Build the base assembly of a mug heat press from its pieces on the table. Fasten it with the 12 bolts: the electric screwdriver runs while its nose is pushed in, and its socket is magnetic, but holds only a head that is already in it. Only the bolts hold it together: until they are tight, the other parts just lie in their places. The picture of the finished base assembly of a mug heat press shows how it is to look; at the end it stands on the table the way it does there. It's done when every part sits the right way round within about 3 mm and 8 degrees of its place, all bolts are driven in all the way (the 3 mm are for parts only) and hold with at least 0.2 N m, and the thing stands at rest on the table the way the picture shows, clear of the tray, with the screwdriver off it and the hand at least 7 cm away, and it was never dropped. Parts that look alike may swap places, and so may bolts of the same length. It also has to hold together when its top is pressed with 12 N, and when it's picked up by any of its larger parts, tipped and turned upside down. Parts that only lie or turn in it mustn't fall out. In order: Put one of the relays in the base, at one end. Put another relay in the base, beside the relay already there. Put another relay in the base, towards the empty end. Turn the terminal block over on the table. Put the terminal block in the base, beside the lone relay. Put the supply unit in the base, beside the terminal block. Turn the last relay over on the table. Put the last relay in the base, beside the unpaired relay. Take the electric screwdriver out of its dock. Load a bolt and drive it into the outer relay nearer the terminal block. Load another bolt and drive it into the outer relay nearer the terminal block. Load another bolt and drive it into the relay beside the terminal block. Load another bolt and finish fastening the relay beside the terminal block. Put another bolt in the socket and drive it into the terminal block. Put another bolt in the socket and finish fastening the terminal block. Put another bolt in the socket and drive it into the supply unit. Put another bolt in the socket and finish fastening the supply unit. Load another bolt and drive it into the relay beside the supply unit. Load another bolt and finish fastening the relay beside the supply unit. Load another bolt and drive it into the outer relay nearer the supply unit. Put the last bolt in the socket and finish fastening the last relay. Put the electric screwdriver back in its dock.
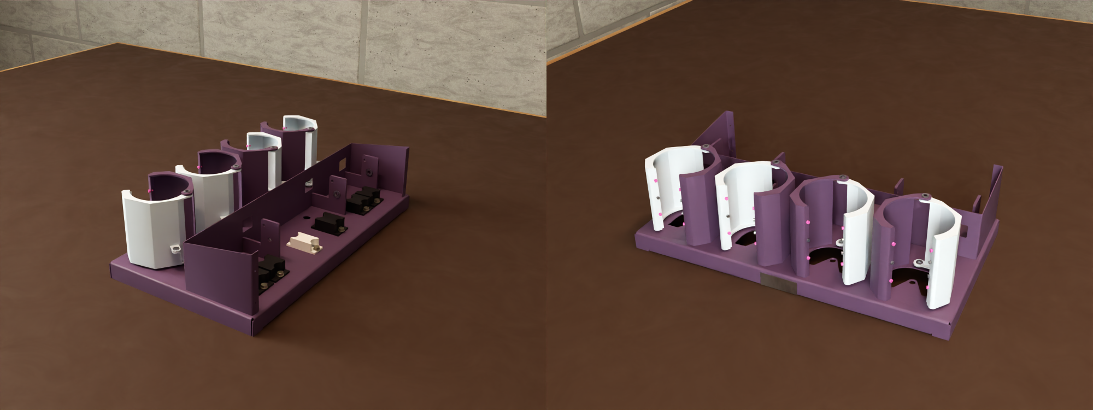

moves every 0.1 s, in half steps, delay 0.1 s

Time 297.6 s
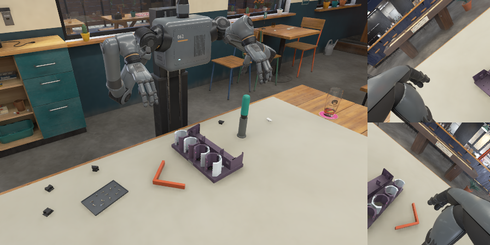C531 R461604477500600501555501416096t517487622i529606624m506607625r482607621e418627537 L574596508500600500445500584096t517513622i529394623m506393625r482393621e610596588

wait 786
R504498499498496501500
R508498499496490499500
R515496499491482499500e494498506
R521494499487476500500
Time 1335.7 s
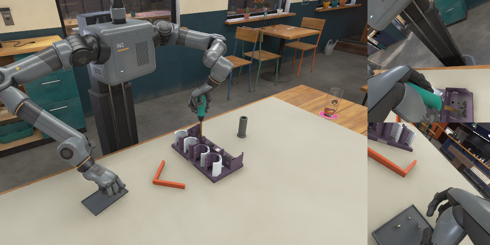C531 R429675416507600501592494462011t518527608i526566609m506544575r487540567e336580457 L518633501508599491597490479028t517474623i526429624m506430624r486457556e541579584

Li501513497m499512496
Li501513497m499512496
Li501513497m499512496
Lt502474491i501513497m499512496
Li501513497m499512496
Li501513497m499512495
Li501513497m499512495
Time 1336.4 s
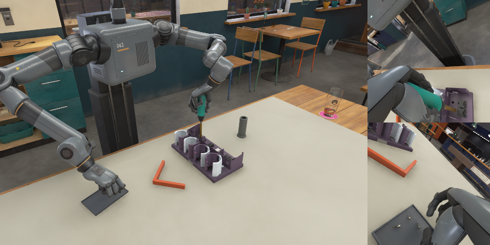C531 R429675416507600501592494462011t518527608i526566609m506544575r487540567e336580457 L518633501508599491597490479028t517474623i526429624m506430624r486457556e541579584

Li501513497m499512495
Li501513497m499512496
Li501513497m499512496
Li501513497m499512496
Li501513497m499512496
Li501513497m499512496
Li501513497m499512496
Li501513497m499512495
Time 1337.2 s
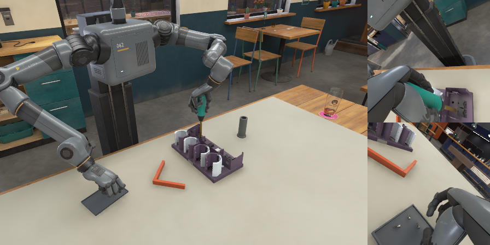C531 R429675416507600501592494462011t518527608i526566609m506544575r487540567e336580457 L518633501508599491597490479028t517474623i526429624m506431624r486457556e541579584

Li501513497m499512495
Li501513497m499512496
Li501513497m499512496
Li501513497m499512496
Li501513497m499512496
Li501513497m499512496
Li501513497m499512496
Li501513497m499512496
Li501513497m499512495
Li501513497m499512495
Li501513497m499512496
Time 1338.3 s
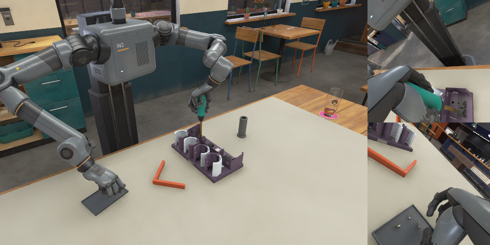C531 R429675416507600501592494462011t518527608i526566609m506544575r487540567e336580457 L518633501508599491597490479028t517474623i526429624m506431624r486457556e541579584

Li501513497m499512496
Li501513497m499512496
Li501513497m499512496
Li501513497m499512496
Li501513497m499512496
Li501513497m499512496
Li501513497m499512496
Li501513497m499512495
Li501513497m499512495
Li501513497m499512496
Li501513497m499512496
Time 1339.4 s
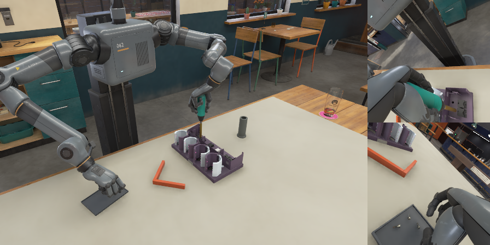C531 R429675416507600501592494462011t518527608i526566609m506544575r487540567e336580457 L518633501508599491597490479028t517474623i526429624m506431624r486457556e541579584

Li501513497m499512496
Li501513497m499512496
Li501513497m499512496
Li501513497m499512496
Li501513497m499512496
Li501513497m499512496
Li501513497m499512496
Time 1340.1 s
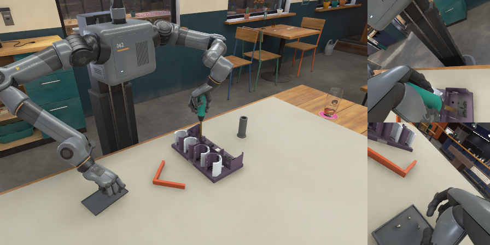C531 R429675416507600501592494462011t518527608i526566609m506544575r487540567e336580457 L518633501508599491597490479028t517474623i526429624m506430624r486457556e541579584

Li501513497m499512495
Li501513497m499512495
Li501513497m499512496
Li501513497m499512496
Li501513497m499512496
Li501513497m499512496
Li501513497m499512496
Li501513497m499512496
